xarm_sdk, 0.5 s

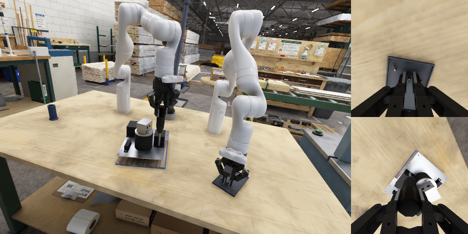R 451 98 229, -2 0 -100, 81 -58 -1, 34. L 525 423 28, 0 0 -100, -26 -97 0, 11. Camera 1110 328 501, -89 -22 -39, -28 95 10
right.set_servo_cartesian([450.9, 98.3, 229.3, -179.2, 0.6, 54.3])
right.set_gripper_position(337)
left.set_servo_cartesian([524.9, 423.3, 28.3, -179.9, 0.1, -14.9])
left.set_gripper_position(112)

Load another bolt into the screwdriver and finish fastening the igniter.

right.set_servo_cartesian([450.4, 97.5, 223.2, -179.1, 0.8, 54.2])
right.set_gripper_position(240)
left.set_servo_cartesian([524.0, 423.9, 36.4, -179.8, 0.0, -14.9])
